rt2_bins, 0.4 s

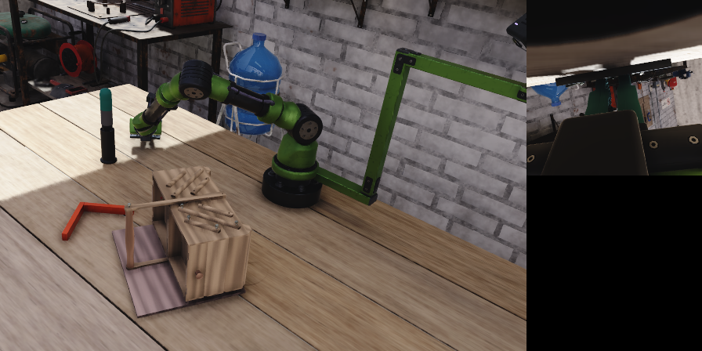R 84 -541 21, -56 -68 -49, 77 -64 0, 12. Camera 1016 626 708, -71 -51 -49, -63 77 12

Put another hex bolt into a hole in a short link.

0 128 128 128 127 128 128 255
